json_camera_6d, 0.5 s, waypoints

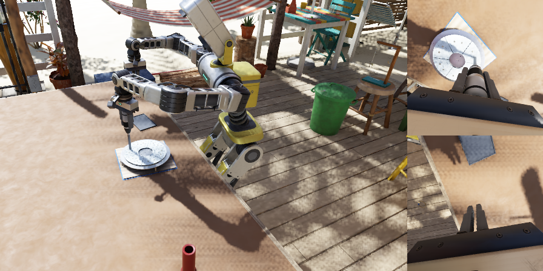R -372 -300 1711, -3 83 55, -88 23 -41, 7. L -324 -49 1313, -4 83 55, -81 -35 47, 33. Base. Camera 873, 4 -83 -55
{"right": {"position": [-0.372, -0.300, 1.711], "rotation": [0.467, 0.501, -0.728, -0.883, 0.234, -0.406], "gripper": 0.007}, "left": {"position": [-0.324, -0.049, 1.313], "rotation": [-0.582, 0.431, -0.689, -0.812, -0.348, 0.468], "gripper": 0.033}, "base": [0.000, 0.000, 0.000]}

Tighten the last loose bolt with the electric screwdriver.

{"right": {"position": [-0.372, -0.300, 1.711], "rotation": [0.467, 0.501, -0.728, -0.883, 0.234, -0.406], "gripper": 0.009}, "left": {"position": [-0.325, -0.046, 1.315], "rotation": [-0.580, 0.435, -0.689, -0.814, -0.351, 0.463], "gripper": 0.023}, "base": [0.000, 0.000, 0.000]}
